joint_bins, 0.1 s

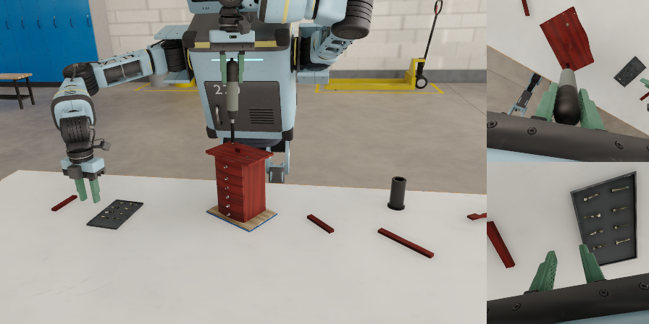R joints 103 55 -94 86 -96 76 40, 538 -373 53, 0 0 -100, 14 99 0, 36. L joints 139 21 -84 101 -67 98 -77, 425 43 377, 3 -3 -100, 34 -94 4, 32. Torso joints 417. Base. Camera 1452 287 575, -90 -20 -38, -20 98 -4

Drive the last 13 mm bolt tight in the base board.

128 128 128 128 128 128 128 83 128 128 128 128 128 128 128 0 128 128 128 128
